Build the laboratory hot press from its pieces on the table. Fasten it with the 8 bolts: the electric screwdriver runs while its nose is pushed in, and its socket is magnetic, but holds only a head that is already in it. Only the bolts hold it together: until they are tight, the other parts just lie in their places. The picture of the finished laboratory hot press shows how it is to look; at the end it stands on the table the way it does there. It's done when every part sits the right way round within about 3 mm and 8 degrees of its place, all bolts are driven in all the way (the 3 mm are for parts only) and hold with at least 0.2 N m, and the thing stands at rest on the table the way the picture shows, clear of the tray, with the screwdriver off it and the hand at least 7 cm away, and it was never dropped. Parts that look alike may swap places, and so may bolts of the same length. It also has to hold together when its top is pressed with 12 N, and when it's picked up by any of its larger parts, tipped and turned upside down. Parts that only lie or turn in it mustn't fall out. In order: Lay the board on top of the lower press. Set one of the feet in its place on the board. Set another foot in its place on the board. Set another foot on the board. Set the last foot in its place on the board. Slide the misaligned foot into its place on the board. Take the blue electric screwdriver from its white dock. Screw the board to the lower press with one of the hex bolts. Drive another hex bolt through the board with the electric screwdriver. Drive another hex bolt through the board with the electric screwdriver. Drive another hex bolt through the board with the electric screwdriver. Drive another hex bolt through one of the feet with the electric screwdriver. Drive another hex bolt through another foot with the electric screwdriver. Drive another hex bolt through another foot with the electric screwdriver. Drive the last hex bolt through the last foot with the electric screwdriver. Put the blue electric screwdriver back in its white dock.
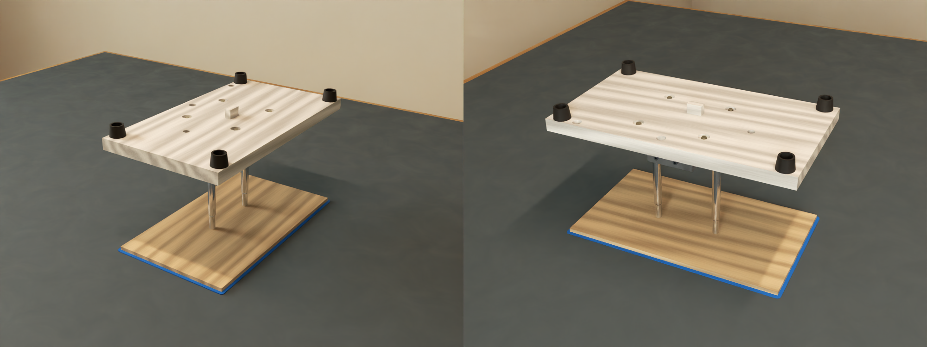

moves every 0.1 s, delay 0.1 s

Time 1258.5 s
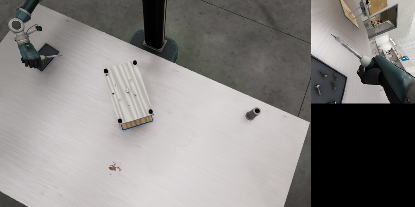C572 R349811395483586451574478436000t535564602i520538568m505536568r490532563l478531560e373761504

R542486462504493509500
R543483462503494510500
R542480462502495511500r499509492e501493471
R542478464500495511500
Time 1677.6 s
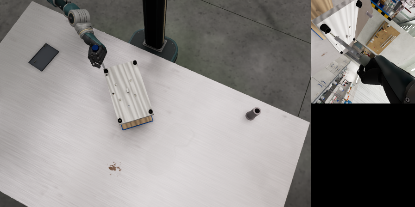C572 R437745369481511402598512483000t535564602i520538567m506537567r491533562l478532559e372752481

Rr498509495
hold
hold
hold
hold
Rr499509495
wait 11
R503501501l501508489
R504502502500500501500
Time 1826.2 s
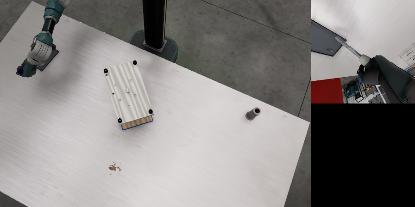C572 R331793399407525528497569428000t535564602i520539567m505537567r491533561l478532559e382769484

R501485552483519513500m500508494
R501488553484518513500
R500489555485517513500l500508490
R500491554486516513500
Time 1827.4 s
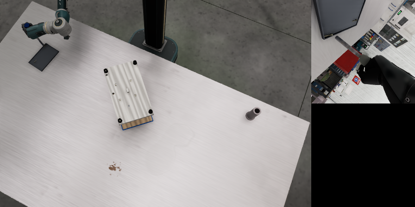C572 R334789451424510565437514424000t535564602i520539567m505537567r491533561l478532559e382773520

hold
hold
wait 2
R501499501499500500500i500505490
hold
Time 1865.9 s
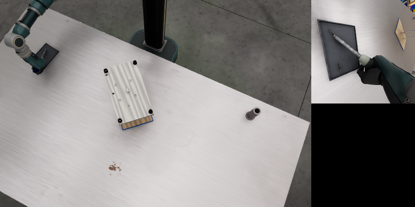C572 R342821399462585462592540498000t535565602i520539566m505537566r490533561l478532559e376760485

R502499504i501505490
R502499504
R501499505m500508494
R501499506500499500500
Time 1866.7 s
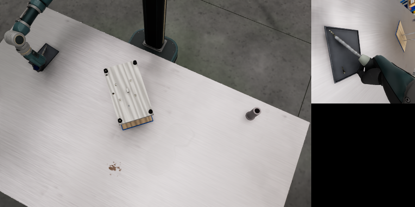C572 R342821403463585462592540499000t535565602i520539566m506537566r491533561l478532559e375761489

R502499505
R502499504500499500500
Ri500506491
hold
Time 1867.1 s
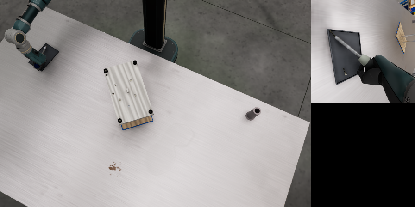C572 R342821404463585462592540500000t535565602i520539566m506537566r491533561l478532559e374761491

R501499501m500508495
hold
hold
hold
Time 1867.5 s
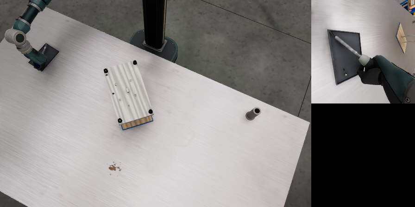C572 R342821404463585462592540500000t535565602i520539566m506537566r491534561l478532559e374761490

hold
hold
hold
hold
hold
Rm499508495
hold
hold
hold
hold
hold
hold
hold
Rm500508494r498510497
Rl499509489
hold
hold
hold
hold
hold
Rl500510489
hold
Rr499510497
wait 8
Rr499509496l500509488
hold
Rm500508495
hold
hold
Rr499510497
R501499501500501502500
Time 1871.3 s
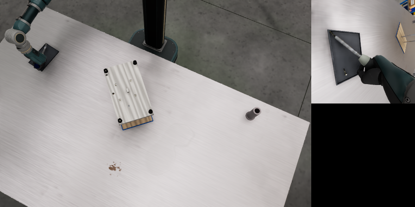C572 R342821404463585462592540500000t535565602i520539566m506537566r491533561l478532559e374761490

R499501502501503507500
R497502502502506512500
R496501502502507514500
R496500503501507515500
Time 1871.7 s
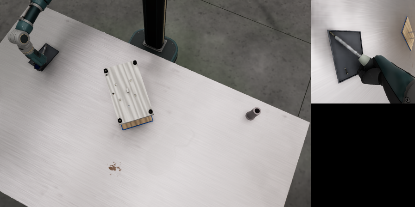C572 R340821405449580468585552495000t535565602i520539566m506537566r491533561l478532559e374761492

R497498503501506515500
R498498503500506515500r498510498
R498498502500506516500i500505490
R498498502500506516500
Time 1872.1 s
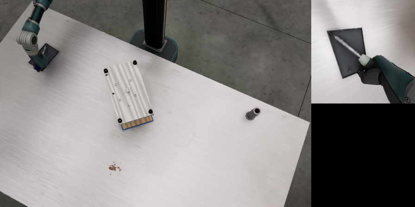C572 R338820405431568476571569489000t535565602i520539566m506537566r490533561l478532559e374761494

R499499502501505516500
R499499502502505515500
R499499502502505516500r499510497
R499497503500506516500
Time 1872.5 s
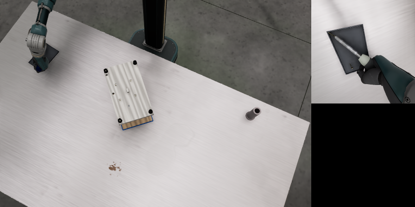C572 R336819406416552484554583487000t535565602i520539566m506537566r490533561l478532559e375763493

R500496504499505516500
R500495504498505516500
R500495503497505516500
R500495503497506515500
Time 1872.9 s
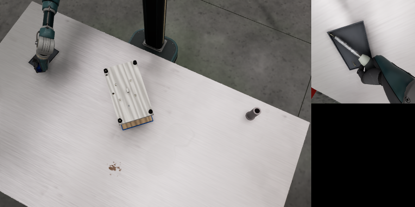C572 R335816407406532491533593483000t535565602i520538566m506537566r491533561l478532559e376765492

R500494504497506515500
R501493504497506516500i500506491m499508494l500510489
R502493504497506516500
R503494503497506516500
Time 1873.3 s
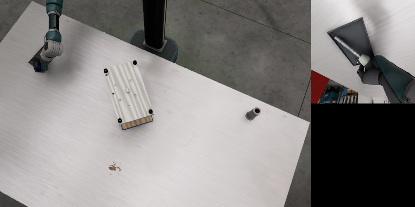C572 R334813409401511499510597478000t535565602i520539566m505537566r491534561l478532559e378767490

R503495503498506516500
R504495503498506516500
R503494504497506516500
R503494504497506515500
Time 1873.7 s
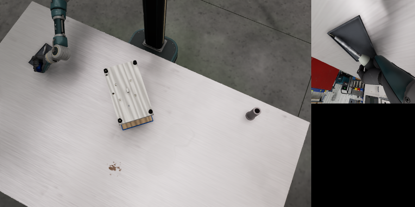C572 R335809410401488507487596477000t535565602i520539566m505537566r491534562l478532559e382770487

R503495504497506515500
R504495503497506516500
R505495503497506516500
R505496503497505514500m500508495
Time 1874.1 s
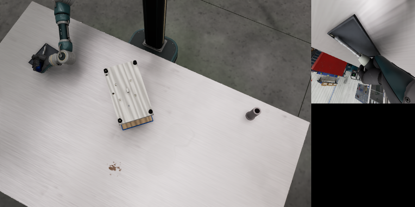C572 R336806411407468516465591477000t535565602i520539566m505537566r491534562l478532559e385772482

R504498502497503509500
hold
R502500501l500509488
hold
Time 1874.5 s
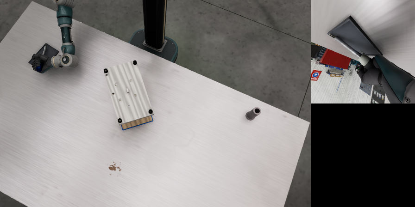C572 R337805412410461518457588478000t535565602i520539566m506537566r491534562l478532559e387773481

hold
Rm501508494
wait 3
Ri501506491
hold
R501501501498500500500m499508494
R501500501
R501499501
R501498501
R501497502m500508495r499509496
R501497502
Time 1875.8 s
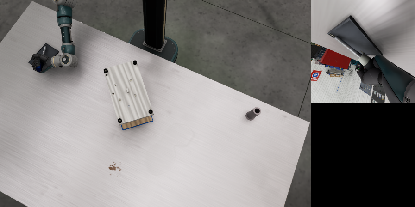C572 R336805412410461518458588477000t535565602i520539566m505537566r491534562l478532559e386773481

R501497502
R501497501
R501497501
R501496502i500506491
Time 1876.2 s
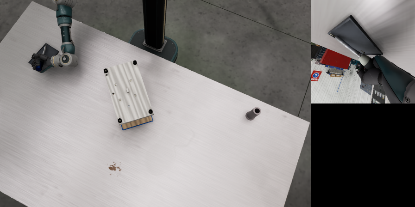C572 R337804412410461519457587476000t535565602i520539566m506537566r491533561l478532559e386773481

R501496502
R501496501
R501496501
R501496500r499510497
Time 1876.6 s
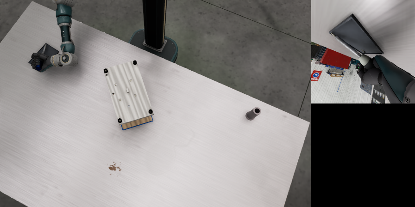C572 R337803412410461519457587476000t535565602i520539566m506537566r491533561l478532559e385773482

R501495500
R502495499
R502494499
R502493498
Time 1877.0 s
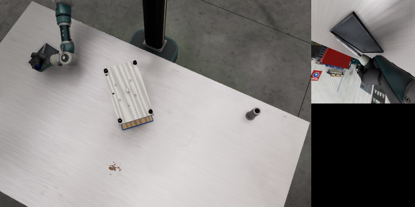C572 R337802412410461519457587476000t535565602i520539566m506537566r491533561l478532559e385772482

R501493498
R502494498
Rl499509489
Rr498510498
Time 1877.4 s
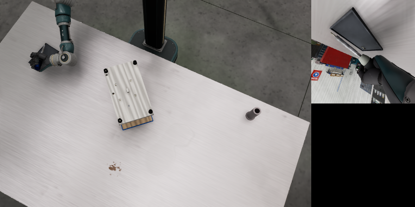C572 R337800411410461519457587476000t535565602i520539566m506537566r491533561l478532559e385772481

hold
Ri500506491
hold
R501498501
Rr499509496
hold
Rl500509488
Rr499509495
hold
Rl501509489
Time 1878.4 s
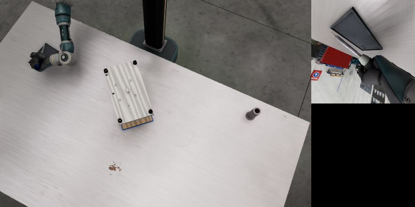C572 R337800411410461519457587476000t535565602i520539566m506537566r491534562l478532559e385772482

Rm499508494l500509489
hold
Rl500509489
Rl501508489
Rr499509495
hold
Rm500508495
hold
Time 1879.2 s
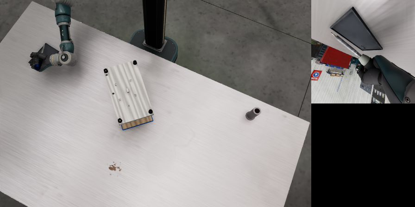C572 R337800411410461519457587476000t535565602i520539566m505537566r491533561l478532559e385772482

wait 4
Rl500508490
Rr498509496
hold
hold
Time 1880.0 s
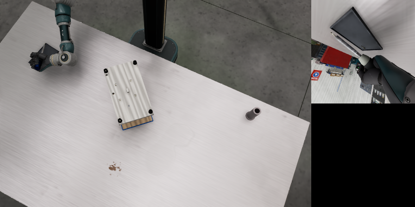C572 R337800411410461519457587476000t535565602i520539566m505537566r490533561l478532559e385772482

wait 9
Rr499510497
hold
hold
hold
hold
hold
Rl500507489
hold
hold
hold
Rm500508494
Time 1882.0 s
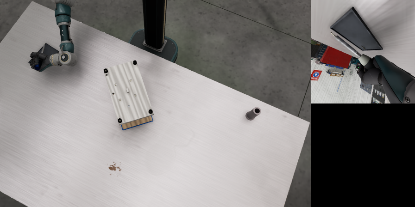C572 R337800411410461519457587476000t535565602i520539566m505537566r491534562l478532559e385772482

hold
hold
Rr499509496
hold
hold
Rl500507490
Rm500508495
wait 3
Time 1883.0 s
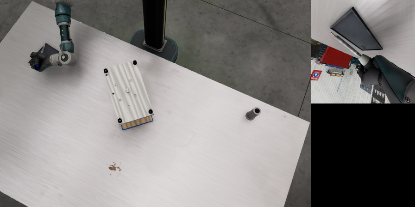C572 R337800411410461519457587476000t535565602i520539566m506537566r491533561l478532559e385772482

Rl501507490
hold
Ri500505490
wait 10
Rm499508494
hold
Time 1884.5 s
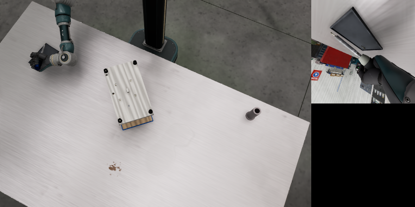C572 R337800411410461519457587476000t535565602i520539566m505537566r491533561l478532559e385772482

hold
hold
hold
Rm500508495
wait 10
Rr498509496
hold
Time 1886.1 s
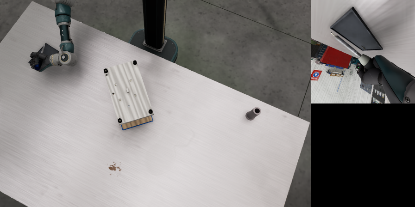C572 R337800411410461519457587476000t535565602i520539566m505537566r490533561l478532559e385772482

hold
Ri500506491
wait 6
R502499499500500498500r499510496
R507498495502498494500
R513496490503496489500e496495498
R521496484504493483500
